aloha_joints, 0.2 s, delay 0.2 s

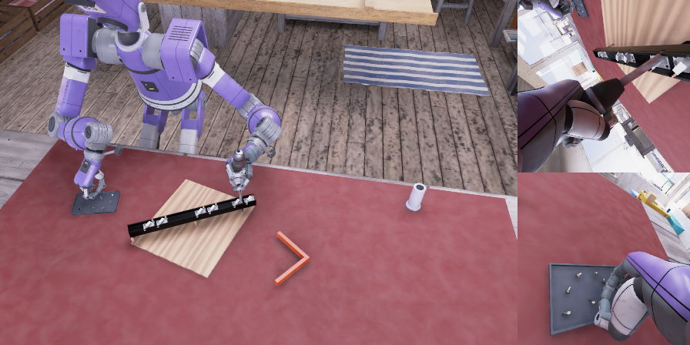R joints 64 18 -53 115 5 -110 73, 472 -46 16, -6 3 -100, 93 -37 -7, 0, tips 18 39 105, 20 52 107, 7 44 64, -10 42 58. L joints 16 39 43 109 93 -57 -134, 486 472 169, 93 29 -20, -26 95 16, 0, tips 37 -65 102, 20 -35 72, 5 -34 70, -9 -30 66. Torso joints 357. Base. Camera 1317 710 1082, -70 -15 -70, -21 98 -1
[0.271, 0.678, 0.751, 1.896, 1.619, -0.990, -2.343, 0.00, 0.037, -0.065, 0.102, 0.020, -0.035, 0.072, 0.005, -0.034, 0.070, -0.009, -0.030, 0.066, 1.109, 0.306, -0.927, 2.002, 0.080, -1.923, 1.278, 0.00, 0.018, 0.039, 0.105, 0.020, 0.052, 0.107, 0.007, 0.044, 0.064, -0.010, 0.042, 0.058, 0.357, 0.000, 0.000, 0.000]

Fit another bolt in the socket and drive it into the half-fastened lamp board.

[0.275, 0.669, 0.748, 1.890, 1.622, -0.987, -2.369, 0.00, 0.033, -0.073, 0.097, 0.022, -0.043, 0.055, 0.006, -0.042, 0.056, -0.009, -0.042, 0.050, 1.135, 0.308, -0.891, 2.058, 0.108, -1.996, 1.252, 0.00, 0.018, 0.042, 0.104, 0.020, 0.049, 0.106, 0.007, 0.044, 0.064, -0.010, 0.041, 0.058, 0.357, 0.000, 0.000, 0.000]
